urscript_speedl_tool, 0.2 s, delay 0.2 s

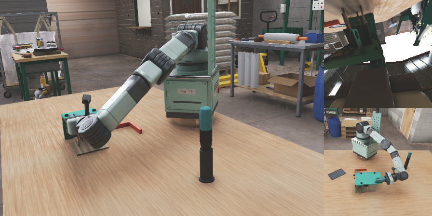R -332 332 1032, -53 6 85, -85 -1 -53, 5. Camera 479, -2 29 96, 100 5 0

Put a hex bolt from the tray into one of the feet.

speedl(in_tool([0.010, 0.000, 0.001, 0.00, 0.00, 0.00]), a=5)
rq_move(240)
